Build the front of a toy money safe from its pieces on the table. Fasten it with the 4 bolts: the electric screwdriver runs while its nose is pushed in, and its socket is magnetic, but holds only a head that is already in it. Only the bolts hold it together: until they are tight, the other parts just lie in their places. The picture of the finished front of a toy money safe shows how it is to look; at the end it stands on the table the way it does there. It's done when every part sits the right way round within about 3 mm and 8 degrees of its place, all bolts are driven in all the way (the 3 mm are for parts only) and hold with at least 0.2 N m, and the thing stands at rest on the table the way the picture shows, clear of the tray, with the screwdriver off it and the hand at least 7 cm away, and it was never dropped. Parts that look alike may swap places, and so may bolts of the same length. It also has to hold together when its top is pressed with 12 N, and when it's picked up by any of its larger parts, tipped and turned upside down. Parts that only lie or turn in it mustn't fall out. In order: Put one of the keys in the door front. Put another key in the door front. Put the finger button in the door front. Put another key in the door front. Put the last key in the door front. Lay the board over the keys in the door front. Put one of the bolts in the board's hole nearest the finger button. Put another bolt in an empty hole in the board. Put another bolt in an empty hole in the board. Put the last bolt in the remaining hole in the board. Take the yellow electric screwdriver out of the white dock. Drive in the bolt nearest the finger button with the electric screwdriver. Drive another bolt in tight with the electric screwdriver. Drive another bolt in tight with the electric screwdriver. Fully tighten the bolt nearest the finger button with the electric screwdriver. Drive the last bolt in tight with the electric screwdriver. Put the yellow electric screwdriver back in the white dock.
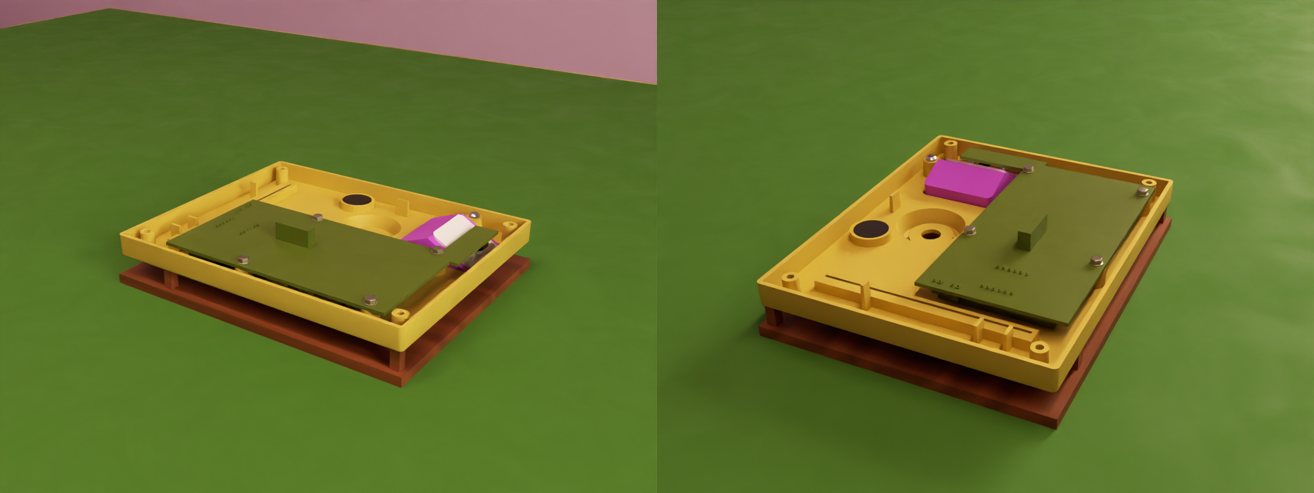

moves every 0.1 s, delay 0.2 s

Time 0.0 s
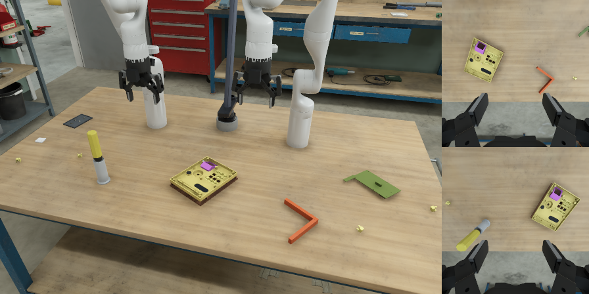C533 R435627509500600501597500474086e398534576 L526620486500600500596500474085e580529542

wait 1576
R500500500500500500460 L500500500500500500460
R498501501500501500460 L503502498499499499460
R496502502500503500460 L506505496498498498460
R493504503500507500460 L512510493496496497460
R491506504500510500480 L517515490494494496462
R487509505500512500500 L524521486491492494500
R483511505500515500500 L530525483489491493500
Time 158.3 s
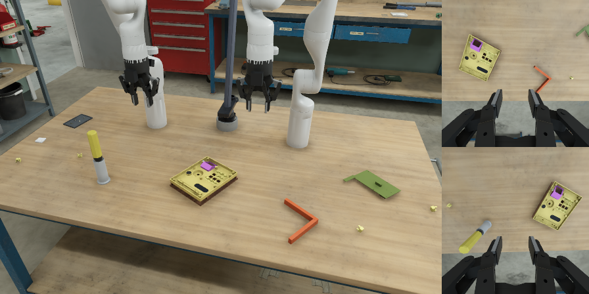C533 R433628510500600501595500469044e398534578 L529622484503600497597497477045e580529542

R480512506500517500500 L533526481487490492500
R480511508500518500500 L534527480486489492500
R481510508500517500500 L531527481487489494500
R483510506500516500500 L530528483488490495500
R484509505499515500500 L530527484488490496500
